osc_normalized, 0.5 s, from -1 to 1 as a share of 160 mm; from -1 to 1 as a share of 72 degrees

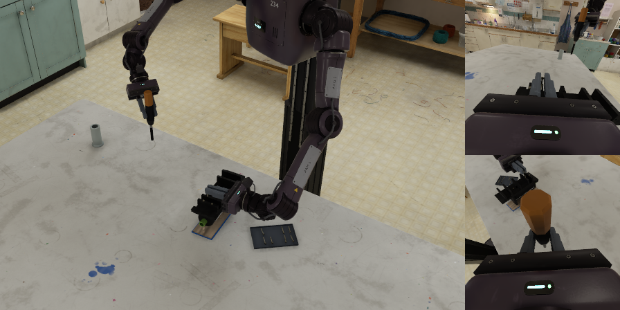R 486 -220 239, 19 74 -65, 97 -25 0, 28. L 502 161 146, 42 -91 -6, -91 -42 2, 6. Base. Camera 1302 1258 1332, -50 -62 -61, -78 62 1

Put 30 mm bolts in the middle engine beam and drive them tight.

[0.002, -0.001, -0.001, 0.000, 0.000, 0.000, 0.99, 0.001, -0.005, 0.029, -0.005, 0.003, 0.000, 0.94, 0.000, 0.000, 0.000]
